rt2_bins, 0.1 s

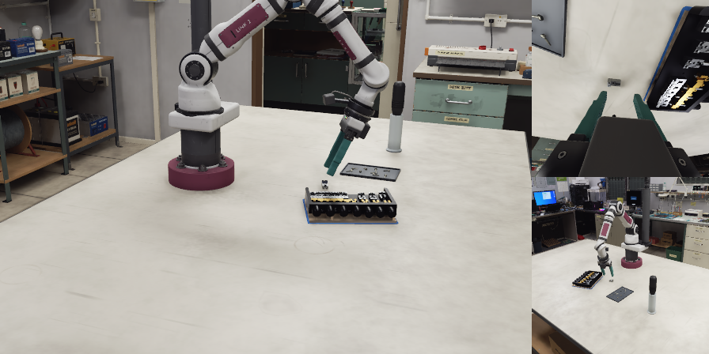R 326 54 59, -37 -15 -92, 36 -93 1, 50. Camera 661 -1350 532, -32 89 -33, 94 34 1

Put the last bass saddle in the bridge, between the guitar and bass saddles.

0 125 132 124 128 129 128 97
